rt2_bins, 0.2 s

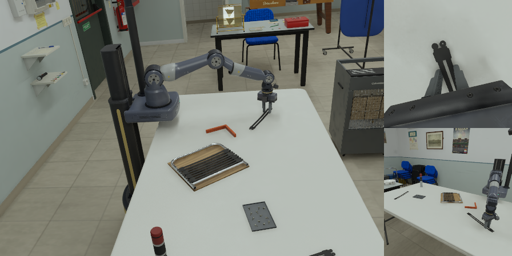R 717 104 13, 0 0 -100, 89 -46 0, 27. Base. Camera 516 -1842 986, -13 87 -48, 99 9 -10

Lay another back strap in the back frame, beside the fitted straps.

0 127 127 132 128 128 128 206 128 128 128
